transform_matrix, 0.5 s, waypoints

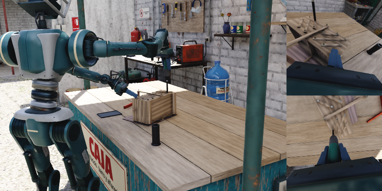R 564 -472 321, 13 -10 -99, 58 82 0, 32. L 421 -312 169, 12 -87 -47, -99 -13 -1, 0. Base. Camera -1197 -972 599, 91 34 -24, 35 -94 -3
right matrix: -0.804 0.579 0.135 0.564 0.570 0.815 -0.100 -0.472 -0.168 -0.003 -0.986 0.321; gripper: 0.032
left matrix: 0.057 -0.991 0.121 0.421 -0.466 -0.134 -0.874 -0.312 0.883 -0.007 -0.470 0.169; gripper: 0.000
base: 0.000 0.000 0.000

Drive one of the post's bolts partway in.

right matrix: -0.805 0.579 0.130 0.563 0.573 0.815 -0.081 -0.472 -0.152 0.009 -0.988 0.323; gripper: 0.000
left matrix: 0.054 -0.992 0.111 0.421 -0.472 -0.124 -0.873 -0.312 0.880 -0.005 -0.475 0.169
